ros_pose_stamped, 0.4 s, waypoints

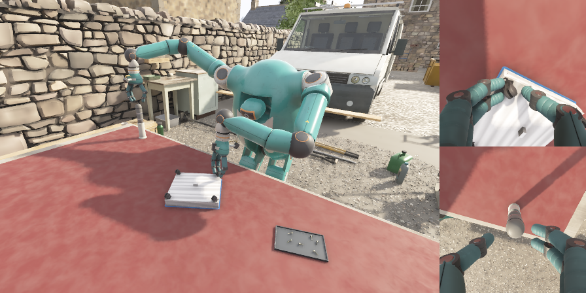R 323 -669 1005, 0 0 -100, 34 -94 0, 53, tips 0 -36 146, 12 35 147, -12 34 147. L 408 1 811, 15 1 -99, 48 87 8, 24, tips 0 21 145, 12 -20 147, -12 -20 146. Base. Camera 1048 486 1312, -72 -55 -43, -61 79 2
right_pose: {position: {x: 0.3232, y: -0.6688, z: 1.0046}, orientation: {x: -0.985, y: -0.171, z: -0.001, w: 0.001}}
right_gripper: {position: 0.0531}
right_thumb: {thumb_x: 0.0000, thumb_y: -0.0357, thumb_z: 0.1456}
right_index: {index_x: 0.0115, index_y: 0.0346, index_z: 0.1466}
right_middle: {middle_x: -0.0115, middle_y: 0.0343, middle_z: 0.1469}
left_pose: {position: {x: 0.4077, y: 0.0007, z: 0.8106}, orientation: {x: 0.251, y: 0.965, z: 0.025, w: 0.069}}
left_gripper: {position: 0.0237}
left_thumb: {thumb_x: 0.0000, thumb_y: 0.0211, thumb_z: 0.1453}
left_index: {index_x: 0.0115, index_y: -0.0195, index_z: 0.1467}
left_middle: {middle_x: -0.0115, middle_y: -0.0199, middle_z: 0.1465}
base: {forward: 0.0000, left: 0.0000, turn_left: 0.000}

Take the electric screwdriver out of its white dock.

right_gripper: {position: 0.0538}
right_thumb: {thumb_x: 0.0000, thumb_y: -0.0360, thumb_z: 0.1456}
right_index: {index_x: 0.0115, index_y: 0.0348, index_z: 0.1466}
right_middle: {middle_x: -0.0115, middle_y: 0.0347, middle_z: 0.1470}
left_pose: {position: {x: 0.4083, y: 0.0006, z: 0.8337}, orientation: {x: 0.251, y: 0.965, z: 0.025, w: 0.069}}
left_gripper: {position: 0.0240}
left_thumb: {thumb_x: 0.0000, thumb_y: 0.0212, thumb_z: 0.1453}
left_index: {index_x: 0.0115, index_y: -0.0198, index_z: 0.1467}
left_middle: {middle_x: -0.0115, middle_y: -0.0201, middle_z: 0.1464}
